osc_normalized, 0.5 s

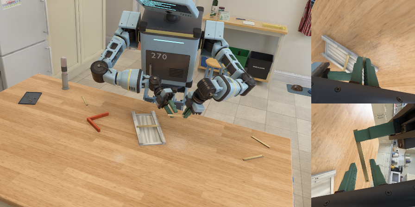R 491 86 908, 70 59 -40, 21 36 91, 30. L 474 149 898, -22 -36 -91, 82 43 -37, 6. Base. Camera 1777 118 1665, -87 -9 -48, -14 99 8

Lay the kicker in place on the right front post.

[0.032, 0.034, -0.017, 0.000, 0.000, 0.000, 0.46, 0.000, 0.000, 0.000, 0.000, 0.000, 0.000, 1.00, 0.000, 0.000, 0.000]
